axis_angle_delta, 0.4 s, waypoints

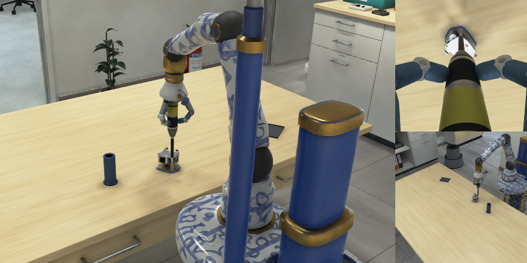R 491 -57 188, 4 0 -100, 67 74 3, 29, tips 0 -23 132, 23 12 132, -17 8 132. Base. Camera -744 821 884, 70 -56 -43, -61 -79 3

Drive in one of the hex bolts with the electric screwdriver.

position: -0.1 0.1 -0.9; rotation: 0.81 0.57 -0.11 0.2; gripper: 1.4; thumb: 0.1 1.7 -1.1; index: -2.0 -1.4 -1.5; middle: 1.6 -0.7 -1.2
base: 0.0 0.0 0.0
